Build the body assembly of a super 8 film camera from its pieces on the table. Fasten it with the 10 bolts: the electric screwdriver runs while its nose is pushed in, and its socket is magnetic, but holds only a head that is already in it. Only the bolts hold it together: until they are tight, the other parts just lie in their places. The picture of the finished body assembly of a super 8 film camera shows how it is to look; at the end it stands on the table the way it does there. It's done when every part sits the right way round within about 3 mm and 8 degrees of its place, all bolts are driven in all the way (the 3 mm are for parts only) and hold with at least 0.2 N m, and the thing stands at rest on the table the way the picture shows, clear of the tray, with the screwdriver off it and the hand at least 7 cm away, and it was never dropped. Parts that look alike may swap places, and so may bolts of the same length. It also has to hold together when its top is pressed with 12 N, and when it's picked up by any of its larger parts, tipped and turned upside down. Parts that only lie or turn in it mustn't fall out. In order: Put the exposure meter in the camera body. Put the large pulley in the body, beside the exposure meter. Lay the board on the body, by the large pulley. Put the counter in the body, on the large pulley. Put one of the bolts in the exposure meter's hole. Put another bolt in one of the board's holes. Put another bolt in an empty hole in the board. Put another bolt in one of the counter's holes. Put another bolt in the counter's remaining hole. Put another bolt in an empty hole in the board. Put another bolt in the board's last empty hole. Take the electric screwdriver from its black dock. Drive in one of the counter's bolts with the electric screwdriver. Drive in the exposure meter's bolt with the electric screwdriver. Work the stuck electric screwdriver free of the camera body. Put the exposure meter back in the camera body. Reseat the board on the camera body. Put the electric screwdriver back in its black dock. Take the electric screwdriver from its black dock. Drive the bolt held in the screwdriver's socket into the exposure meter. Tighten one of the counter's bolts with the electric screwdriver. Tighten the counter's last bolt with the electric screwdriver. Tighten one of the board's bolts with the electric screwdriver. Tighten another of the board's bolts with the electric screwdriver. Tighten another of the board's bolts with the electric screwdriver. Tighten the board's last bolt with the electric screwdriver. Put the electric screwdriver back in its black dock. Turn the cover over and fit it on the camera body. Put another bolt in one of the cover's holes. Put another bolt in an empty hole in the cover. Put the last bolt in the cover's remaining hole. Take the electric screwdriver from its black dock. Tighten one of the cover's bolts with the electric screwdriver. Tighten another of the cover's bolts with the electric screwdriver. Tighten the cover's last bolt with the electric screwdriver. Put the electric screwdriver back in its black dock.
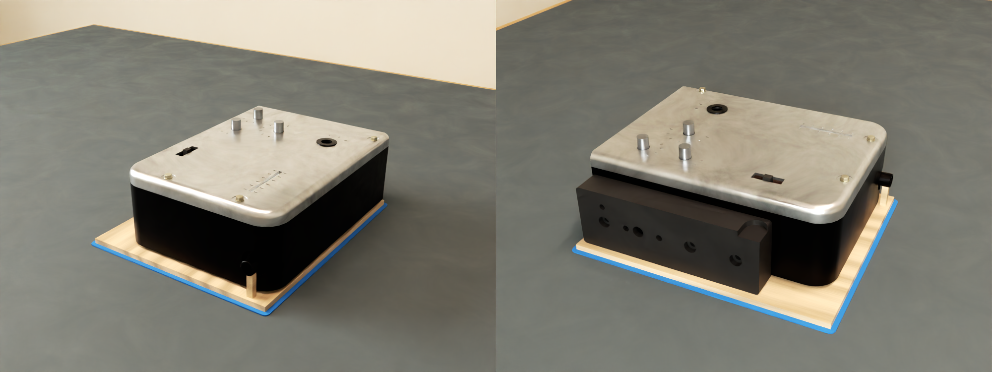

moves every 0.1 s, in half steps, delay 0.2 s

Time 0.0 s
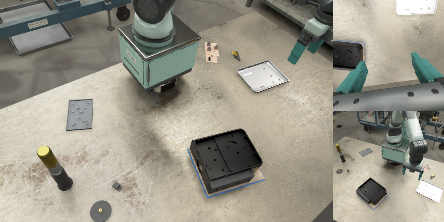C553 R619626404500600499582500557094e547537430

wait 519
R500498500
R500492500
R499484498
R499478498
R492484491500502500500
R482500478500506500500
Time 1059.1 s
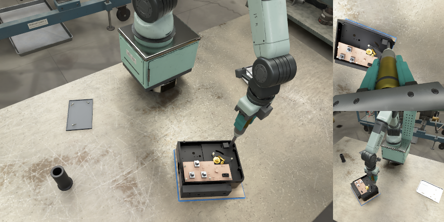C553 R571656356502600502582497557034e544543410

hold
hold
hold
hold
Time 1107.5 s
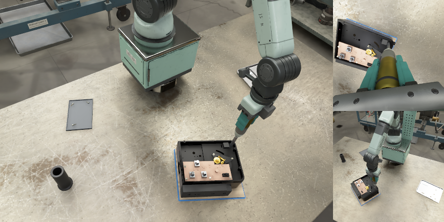C553 R572657357498600500582501557034e546544411

R499518503498500504500
R498516501
R498514501498500501500
R498510501
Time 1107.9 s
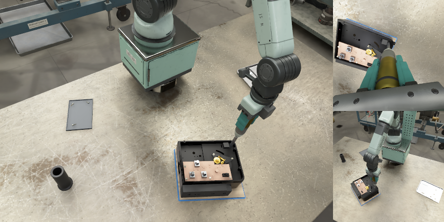C553 R572657357499600500582501557034e545544411

R498508501
R498506501499500503500
R497502499
R497502499498500501500
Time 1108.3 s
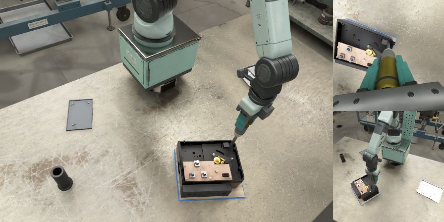C553 R572657356500600501582499557034e545544410

R497500499
R497498499498500501500
R496498498500500500500
R496498498
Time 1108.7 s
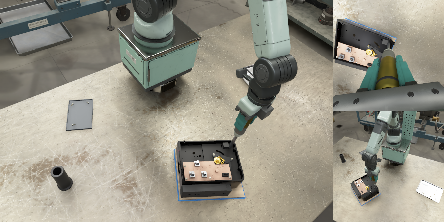C553 R571656356501600502582498557034e544543410

hold
hold
hold
hold
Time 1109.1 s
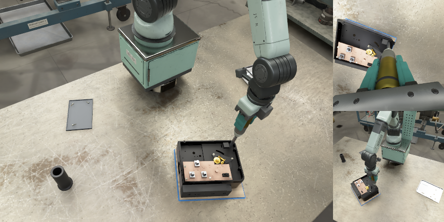C553 R571656356502600502582497557034e543543410

hold
hold
hold
hold
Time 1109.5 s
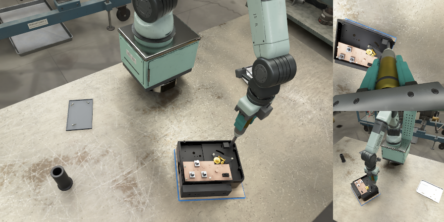C553 R571656356502600502582497557034e543543409

hold
hold
hold
hold
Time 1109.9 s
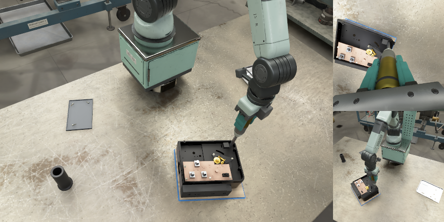C553 R571656356502600502582497557034e543543409

hold
hold
hold
hold
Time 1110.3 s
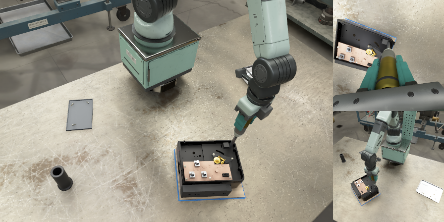C553 R571656356502600502582497557034e543543409

hold
hold
hold
hold
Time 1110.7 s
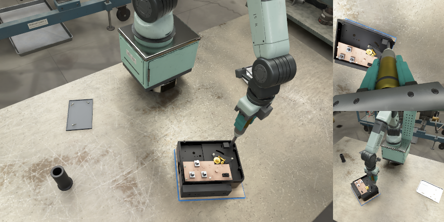C553 R571656356502600502582497557034e543543409

hold
hold
hold
hold
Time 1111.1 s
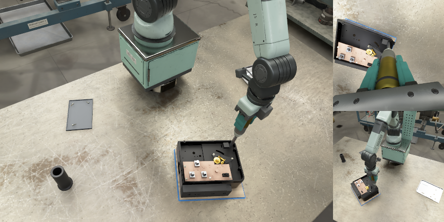C553 R571656356502600502582497557034e543543409

hold
hold
hold
hold
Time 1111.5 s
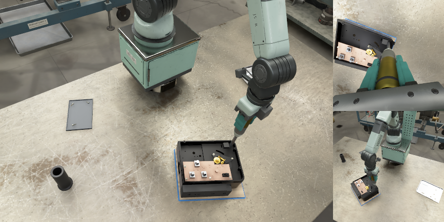C553 R571656356502600502582497557034e543543409

R497498499
hold
hold
hold
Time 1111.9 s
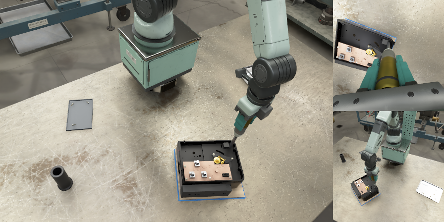C553 R571656356502600502582497557034e543543409

hold
hold
hold
hold
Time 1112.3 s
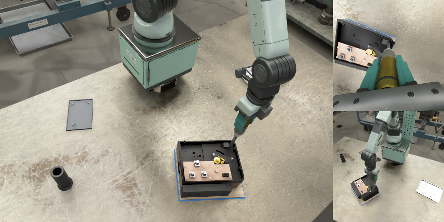C553 R571656356503600502582497557034e543543409

hold
hold
hold
hold
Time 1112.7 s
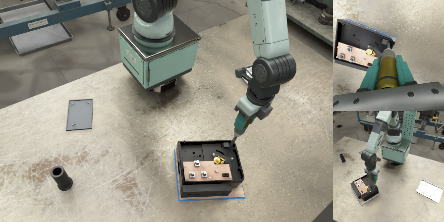C553 R571656356502600502582497557034e543543409

hold
hold
hold
hold
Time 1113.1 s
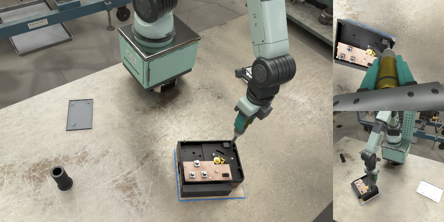C553 R571656356503600502582497557034e543543409

hold
hold
hold
hold
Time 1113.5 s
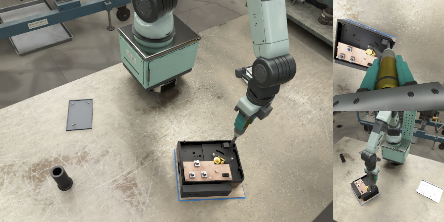C553 R571656356502600502582497557034e543543409

hold
hold
hold
hold
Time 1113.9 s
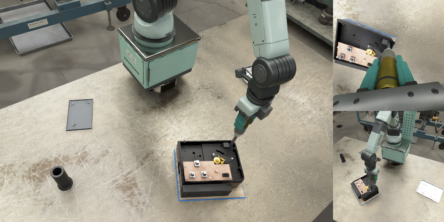C553 R571656356503600502582497557034e542543409

hold
hold
hold
hold
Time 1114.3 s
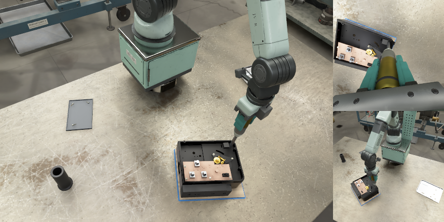C553 R571656356503600502582496557034e542543409

hold
hold
hold
hold
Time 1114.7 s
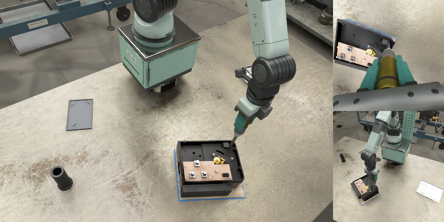C553 R571656356502600502582497557034e543543409

hold
hold
hold
hold
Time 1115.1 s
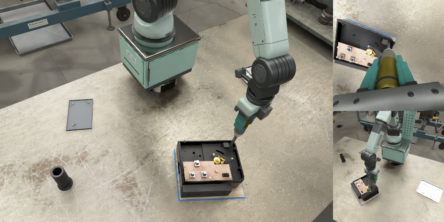C553 R571656356502600502582497557034e543543409

hold
hold
hold
hold
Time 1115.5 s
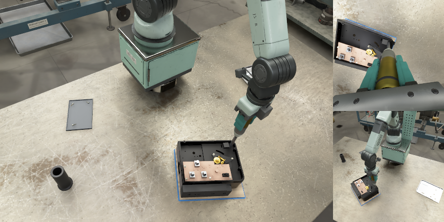C553 R571656356502600502582497557034e543543409

hold
hold
hold
hold
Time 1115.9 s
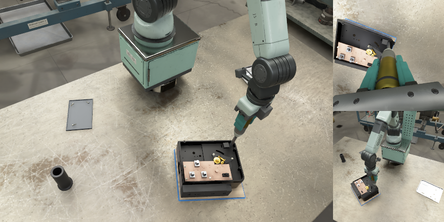C553 R571656356503600502582496557034e542543409

hold
hold
hold
hold
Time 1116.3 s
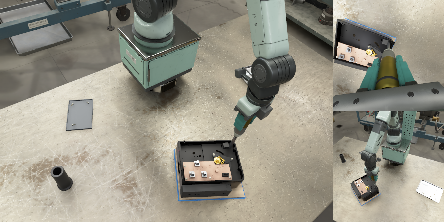C553 R571656356503600502582496557034e542543409

hold
hold
hold
hold
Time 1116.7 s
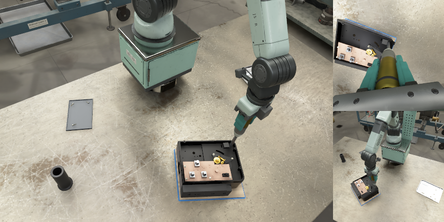C553 R571656356502600502582497557034e543543409

R499498498
hold
hold
hold
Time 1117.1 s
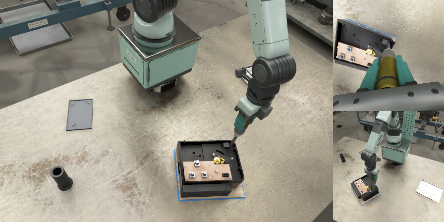C553 R571656356502600502582497557034e543543409

hold
R499498498500500500500
hold
R500498500502500499500
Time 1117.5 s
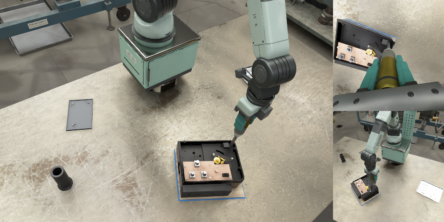C553 R571656356502600503582496557034e543543409

hold
hold
hold
hold
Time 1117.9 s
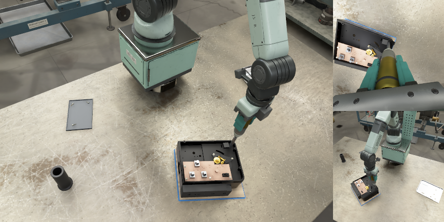C553 R570656355503600503582496557034e542543409

hold
hold
hold
hold
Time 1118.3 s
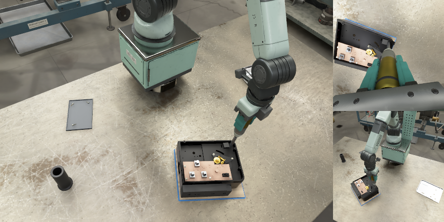C553 R571656355503600503582496557034e542543409

hold
hold
hold
hold
